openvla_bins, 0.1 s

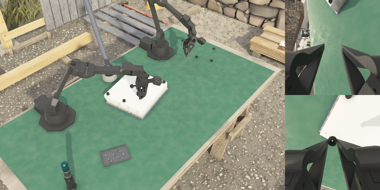R -7 9 1665, 1 67 74, -8 -74 67, 18. L 309 -276 1975, -16 97 -19, -27 14 95, 34. Camera 1271, -1 -74 -67

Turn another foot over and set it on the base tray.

128 133 129 123 130 129 52 141 121 140 139 127 122 132
